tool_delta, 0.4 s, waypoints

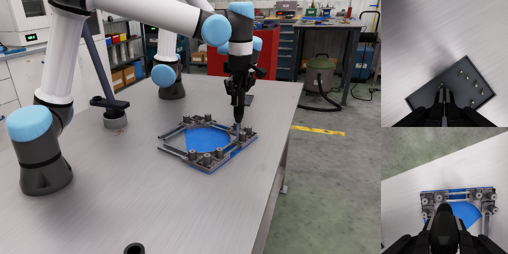R 150 337 918, 0 100 1, -70 1 -71, 34. L 236 493 1373, -14 97 20, 81 0 58, 2. Camera 1283, -2 43 90, 100 4 0

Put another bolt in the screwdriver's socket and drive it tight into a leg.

R500500503500500500491 L499500502500500500498
